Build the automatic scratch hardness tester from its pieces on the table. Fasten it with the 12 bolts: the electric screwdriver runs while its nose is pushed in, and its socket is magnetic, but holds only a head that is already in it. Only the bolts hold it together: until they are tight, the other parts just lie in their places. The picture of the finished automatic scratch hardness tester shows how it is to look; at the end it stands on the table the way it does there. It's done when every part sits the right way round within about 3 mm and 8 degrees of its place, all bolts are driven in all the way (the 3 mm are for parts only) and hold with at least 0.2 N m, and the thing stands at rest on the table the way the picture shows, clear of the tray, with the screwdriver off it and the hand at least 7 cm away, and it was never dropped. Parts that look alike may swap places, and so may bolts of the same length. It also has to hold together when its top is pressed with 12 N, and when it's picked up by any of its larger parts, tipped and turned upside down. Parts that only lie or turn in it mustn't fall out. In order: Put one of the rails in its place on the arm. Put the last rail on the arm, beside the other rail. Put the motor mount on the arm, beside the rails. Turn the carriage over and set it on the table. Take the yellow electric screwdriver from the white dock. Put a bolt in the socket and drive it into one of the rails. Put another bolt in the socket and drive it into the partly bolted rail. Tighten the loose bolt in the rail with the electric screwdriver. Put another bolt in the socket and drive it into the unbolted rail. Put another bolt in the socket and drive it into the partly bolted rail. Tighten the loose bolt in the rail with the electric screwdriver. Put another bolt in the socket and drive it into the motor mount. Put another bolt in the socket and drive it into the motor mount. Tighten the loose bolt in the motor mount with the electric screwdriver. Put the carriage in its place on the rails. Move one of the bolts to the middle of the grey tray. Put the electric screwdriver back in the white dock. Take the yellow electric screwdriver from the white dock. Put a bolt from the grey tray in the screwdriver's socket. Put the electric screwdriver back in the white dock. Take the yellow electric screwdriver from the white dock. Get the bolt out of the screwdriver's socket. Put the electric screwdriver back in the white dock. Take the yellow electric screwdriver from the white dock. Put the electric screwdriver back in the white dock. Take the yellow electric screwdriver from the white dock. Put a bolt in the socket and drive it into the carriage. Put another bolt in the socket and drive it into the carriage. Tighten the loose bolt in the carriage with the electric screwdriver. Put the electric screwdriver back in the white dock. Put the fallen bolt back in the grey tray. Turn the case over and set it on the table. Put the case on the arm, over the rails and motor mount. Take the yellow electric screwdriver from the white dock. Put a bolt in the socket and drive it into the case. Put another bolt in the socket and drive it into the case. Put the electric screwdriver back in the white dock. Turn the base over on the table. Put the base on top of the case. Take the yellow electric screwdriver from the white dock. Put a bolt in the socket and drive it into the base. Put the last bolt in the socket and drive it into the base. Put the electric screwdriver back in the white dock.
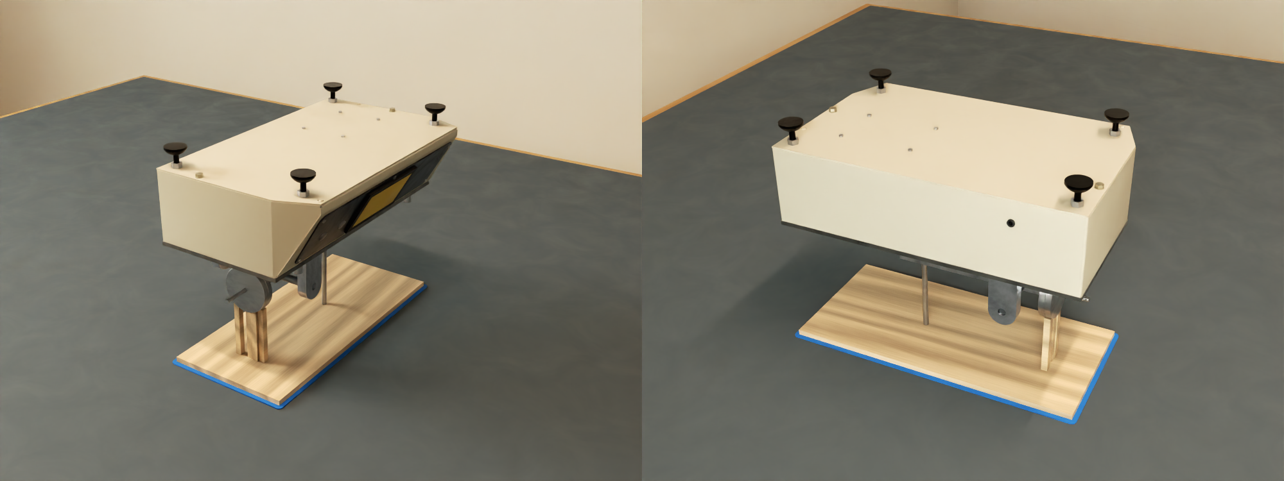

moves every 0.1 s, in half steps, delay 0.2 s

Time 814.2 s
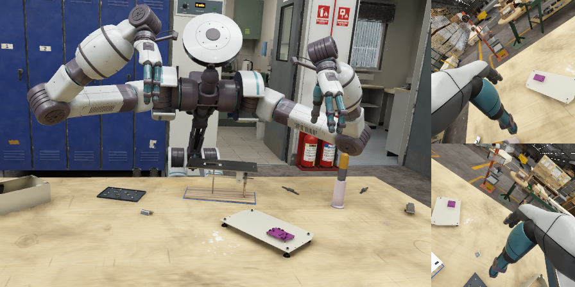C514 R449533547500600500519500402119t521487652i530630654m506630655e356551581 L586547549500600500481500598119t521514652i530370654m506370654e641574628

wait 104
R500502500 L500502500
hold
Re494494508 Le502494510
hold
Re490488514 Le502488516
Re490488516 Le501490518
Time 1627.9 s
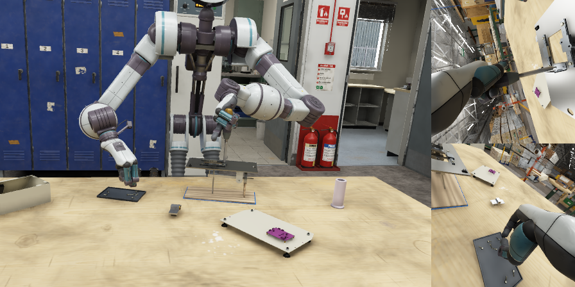C514 R428616566510599507560500420000t524545633i527571635m508554593e367580686 L523561572563541433571506570000t585382598i531459586m508456569e606557681

L502500500
L501500504
L498500500
L499502496
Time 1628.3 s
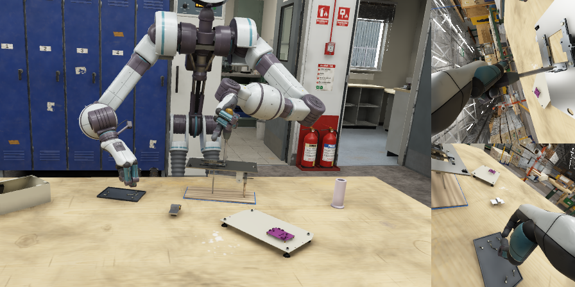C514 R428616566510599507560500420000t524545633i527571635m508554593e367580686 L523561572562541434571506570000t585382598i531459586m508456569e606556680

L500502498
L502502502
L500502502
hold
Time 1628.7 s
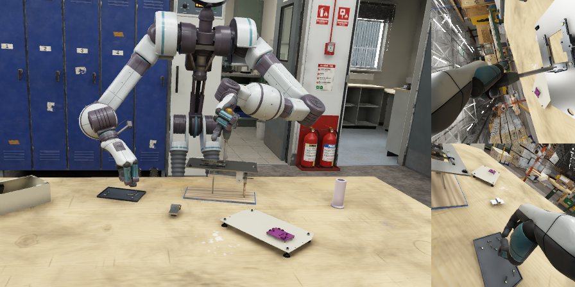C514 R428616566510599507560500420000t524545633i527571635m508554593e367580686 L523561572562541434571506570000t585382598i531459586m508456569e606556680

L501502496
L502502498
L502502502
L499502504
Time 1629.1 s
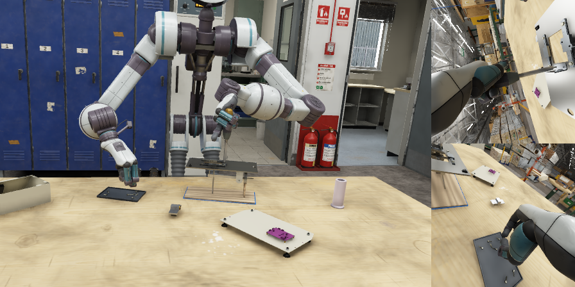C514 R428616566510599507560500420000t524545633i527571635m508554593e367580686 L523561572562541434571506570000t585382598i531460586m508456569e606557681

L500502500
L500502498
hold
L500504500
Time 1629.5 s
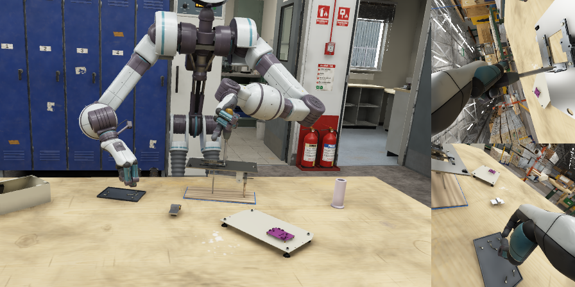C514 R428616566510599507560500420000t524545633i527571635m508554593e367580686 L523561572562541434571506570000t585382598i531459586m508456569e606557681

hold
hold
hold
hold
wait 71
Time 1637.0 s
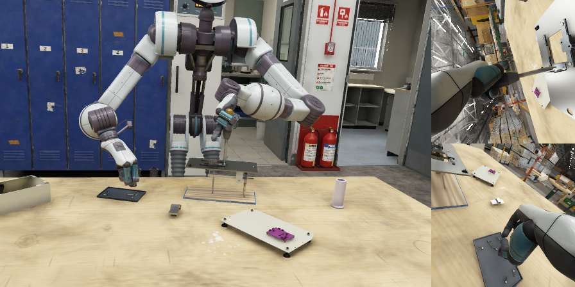C514 R428616566510599507560500420000t524545633i527571635m508554593e367580686 L523561572562541434571506570000t585382598i531459586m508456569e606557681

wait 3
L502500498
L502496498
hold
L498496500
hold
L500500502
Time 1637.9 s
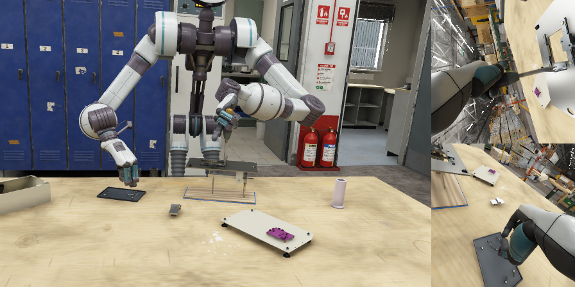C514 R428616566510599507560500420000t524545633i527571635m508554593e367580686 L524561572563541434571506570000t585382598i531459586m508456569e606557681

hold
L499502504
L498500500
L497500495
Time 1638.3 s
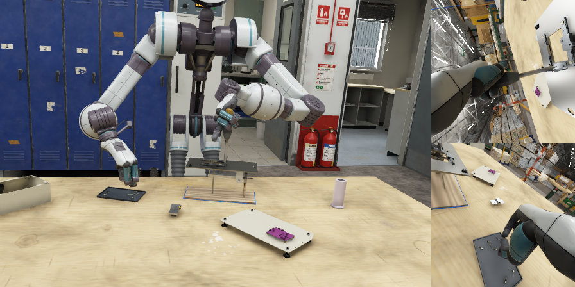C514 R428616566510599507560500420000t524545633i527571635m508554593e367580686 L524561572563540433571506570000t585382598i531459586m508456569e606557681

L498500498
L501500504
L499500504
L499502496
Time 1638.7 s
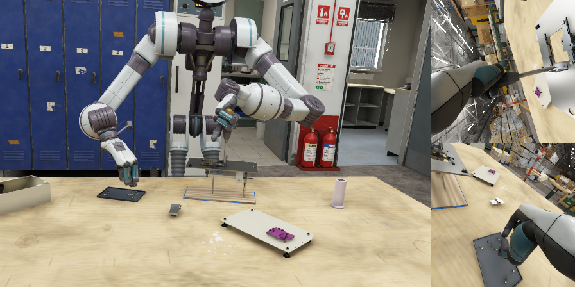C514 R428616566510599507560500420000t524545633i527571635m508554593e367580686 L523561572563540433571506570000t585382598i531460586m508456569e606557680

L499500496
L500500500
hold
L498500502
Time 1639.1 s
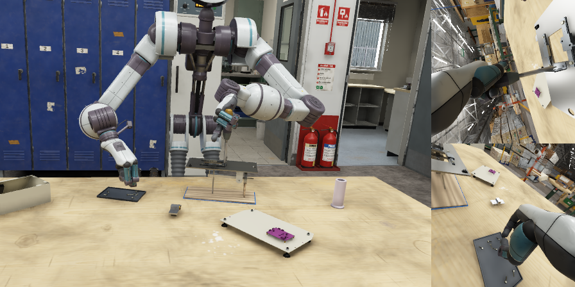C514 R428616566510599507560500420000t524545633i527571635m508554593e367580686 L523561571563540433571505570000t585382598i531459586m508456569e605557680

L500500500
L502500498500500500500
L502498500e506494499
L499500506
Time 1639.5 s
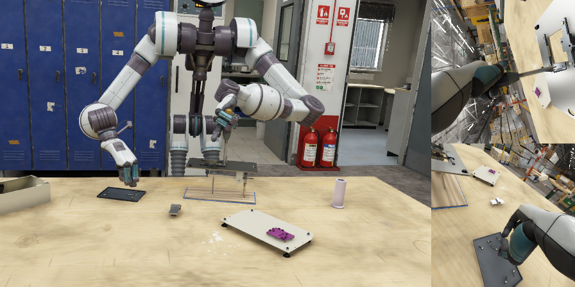C514 R428616566510599507560500420000t524545633i527571635m508554593e367580686 L523561571563540433571506570000t585382598i531459586m508456569e605557681

hold
L502500500
hold
hold
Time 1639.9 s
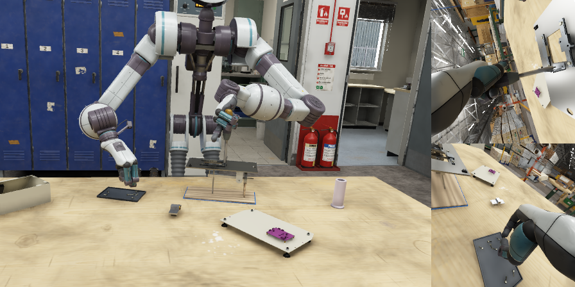C514 R428616566510599507560500420000t524545633i527571635m508554593e367580686 L523562572563540433571506570000t585382598i531459586m508456569e606557681

L500502500
hold
hold
hold
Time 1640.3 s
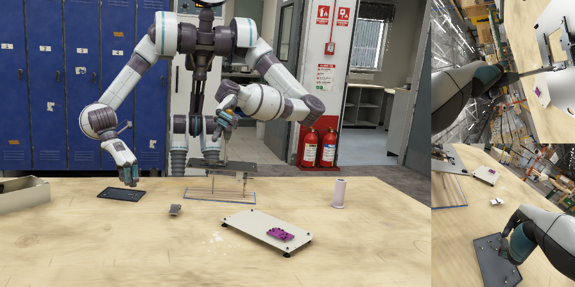C514 R428616566510599507560500420000t524545633i527571635m508554593e367580686 L524562572563540433571506570000t585382598i531459586m508456569e606557681

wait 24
L500498502
hold
L500500502502500502500
L500502500
L500504500
L500504502
hold
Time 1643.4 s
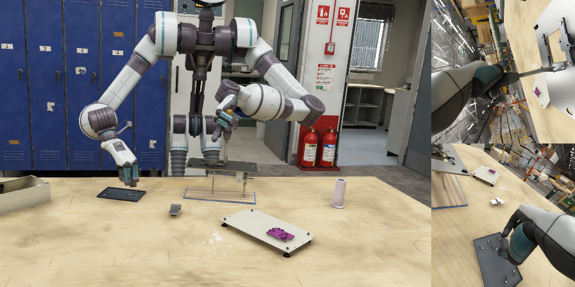C514 R428616566510599507560500420000t524545633i527571635m508554593e367580686 L524562572563541433571506570000t585382598i531459586m508456569e606557681

L500500502500500500500
hold
L500500500
hold
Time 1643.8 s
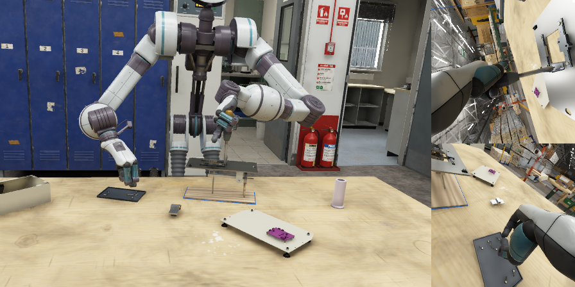C514 R428616566510599507560500420000t524545633i527571635m508554593e367580686 L524563572563540433571506570000t585382598i531460586m508456569e606557681

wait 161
L500502500
hold
L500506500498500498500
L500510500
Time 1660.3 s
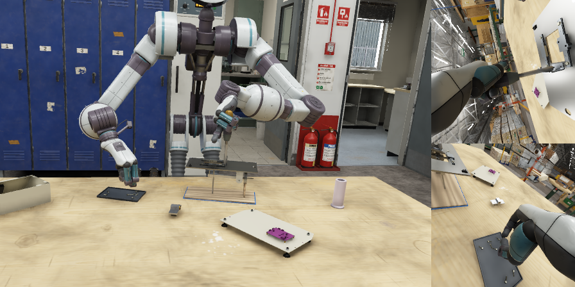C514 R428616566510599507560500420000t524545633i527571635m508554593e367580686 L524563572563540433571506570000t585382598i531460586m508456569e606557681

L500512502
hold
L500508498
L501508494
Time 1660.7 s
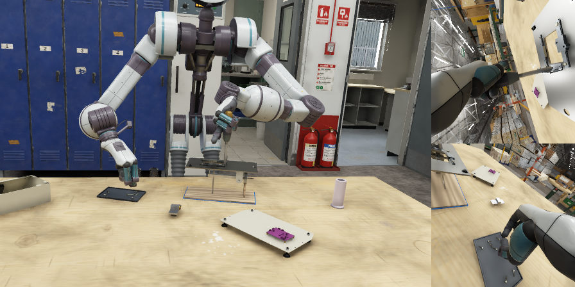C514 R428616566510599507560500420000t524545633i527571635m508554593e367580686 L523563572563540433571506570000t585382598i531460586m507456569e606558682

L503506496
L502506500
hold
L499506496
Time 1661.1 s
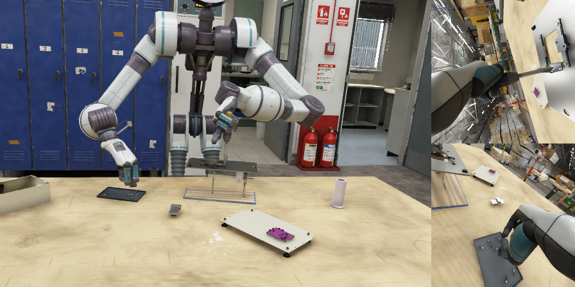C514 R428616566510599507560500420000t524545633i527571635m508554593e367580686 L524564572563541433571506570000t585382598i531460586m507456569e606558682

L501506496
L504506501
L502506502
L498506500
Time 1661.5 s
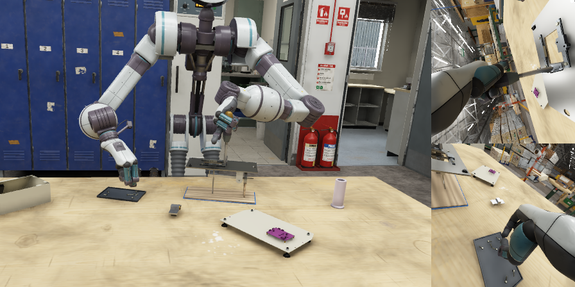C514 R428616566510599507560500420000t524545633i527571635m508554593e367580686 L524564572563541433571506570000t585382598i531460586m507456569e606558682

L498506498
L503506496
hold
L500506500
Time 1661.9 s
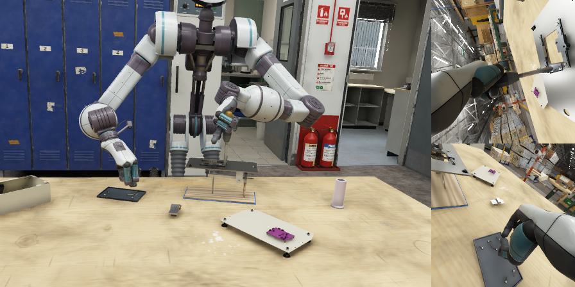C514 R428616566510599507560500420000t524545633i527571635m508554593e367580686 L524564572563540433571506570000t585382598i531460586m507456569e606558682

hold
hold
hold
hold
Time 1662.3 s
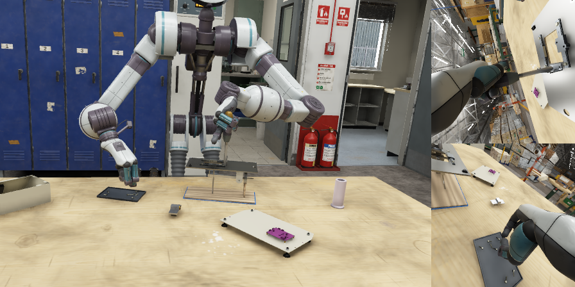C514 R428616566510599507560500420000t524545633i527571635m508554593e367580686 L524564572563540433571506570000t585382598i531460586m507456569e606558682

hold
hold
L500502500
L500498500500500500500
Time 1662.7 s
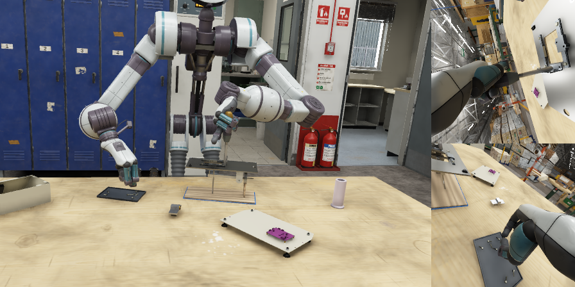C514 R428616566510599507560500420000t524545633i527571635m508554593e367580686 L524564572563540433571506570000t585382598i531460586m507456569e606558682

hold
L500498500
hold
L500498500
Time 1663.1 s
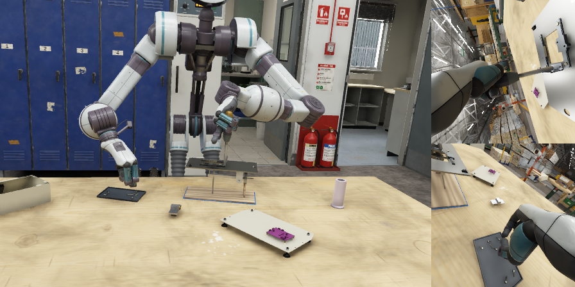C514 R428616566510599507560500420000t524545633i527571635m508554593e367580686 L524563572563541433571506570000t585382598i531460586m508456569e606558682

hold
hold
hold
hold
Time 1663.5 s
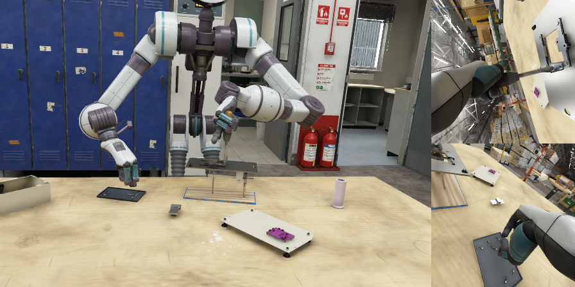C514 R428616566510599507560500420000t524545633i527571635m508554593e367580686 L524563572563540433571506570000t585382598i531460586m508456569e606558682

hold
hold
hold
hold
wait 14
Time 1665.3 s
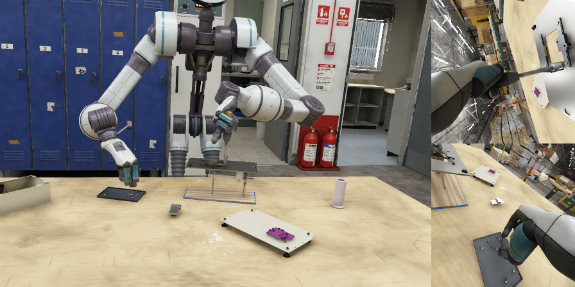C514 R428616566510599507560500420000t524545633i527571635m508554593e367580686 L524563572563540433571506570000t585382598i531460586m508456569e606558682

hold
hold
hold
hold
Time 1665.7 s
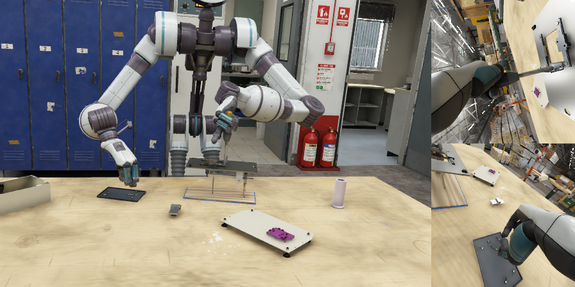C514 R428616566510599507560500420000t524545633i527571635m508554593e367580686 L524563572563540433571506570000t585382598i531460586m508456569e606558682

hold
hold
hold
hold
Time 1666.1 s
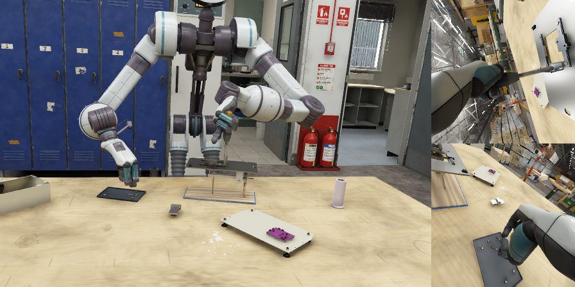C514 R428616566510599507560500420000t524545633i527571635m508554593e367580686 L524563572563540433571506570000t585382598i531460586m508456569e606558682

hold
hold
hold
hold
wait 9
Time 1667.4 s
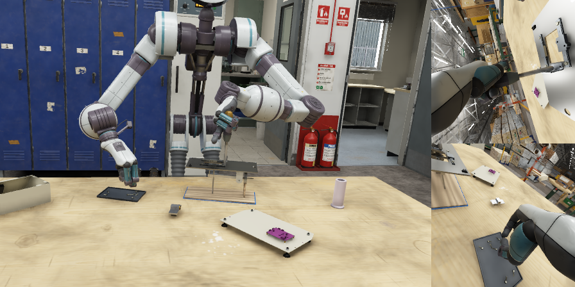C514 R428616566510599507560500420000t524545633i527571635m508554593e367580686 L524563572563540433571506570000t585382598i531460586m508456569e606558682

hold
hold
hold
hold
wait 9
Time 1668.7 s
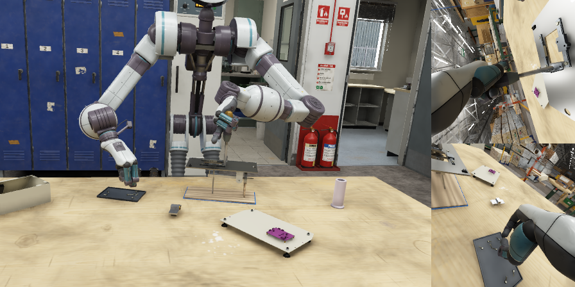C514 R428616566510599507560500420000t524545633i527571635m508554593e367580686 L524563572563540433571506570000t585382598i531460586m508456569e606558682

hold
hold
hold
hold
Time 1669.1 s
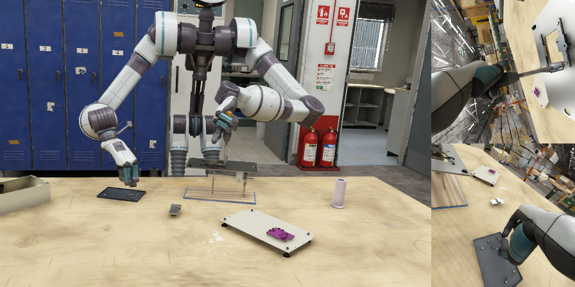C514 R428616566510599507560500420000t524545633i527571635m508554593e367580686 L524563572563540433571506570000t585382598i531460586m508456569e606558682

hold
hold
hold
hold
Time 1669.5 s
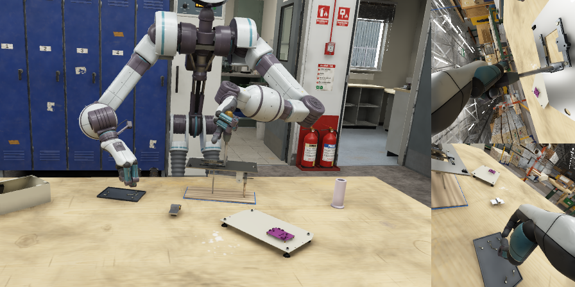C514 R428616566510599507560500420000t524545633i527571635m508554593e367580686 L524563572563540433571506570000t585382598i531460586m508456569e606558682

hold
hold
hold
hold
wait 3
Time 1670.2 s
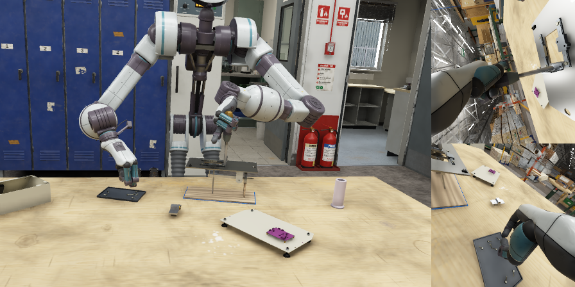C514 R428616566510599507560500420000t524545633i527571635m508554593e367580686 L524563572563540433571506570000t585382598i531460586m508456569e606558682

hold
hold
hold
hold
hold
